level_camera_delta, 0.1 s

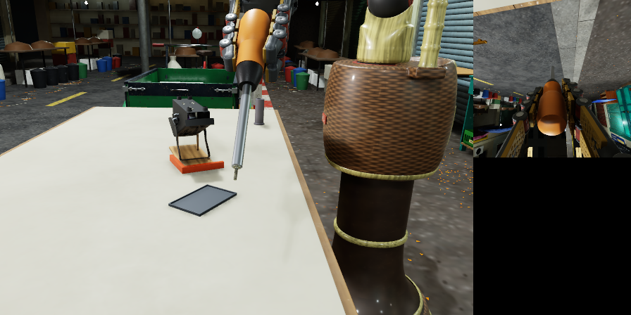R 17 27 450, -13 56 -82, 99 0 -16, 34. Base. Camera 400, 0 31 95, 100 -1 0

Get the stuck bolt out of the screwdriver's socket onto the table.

R500508528513504500484 B500500500
